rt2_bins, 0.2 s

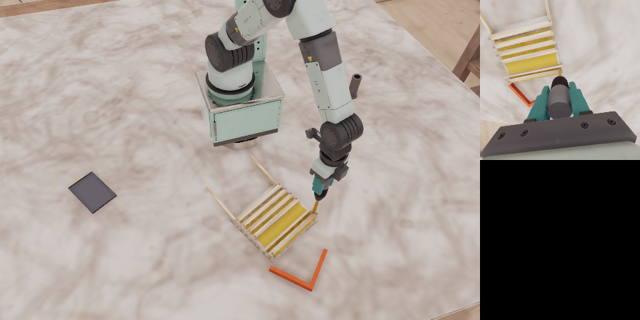R 436 109 194, -1 0 -100, -41 91 0, 36. Camera 901 -280 1010, -59 19 -78, 30 95 0

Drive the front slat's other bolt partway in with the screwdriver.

0 128 128 128 128 128 128 254
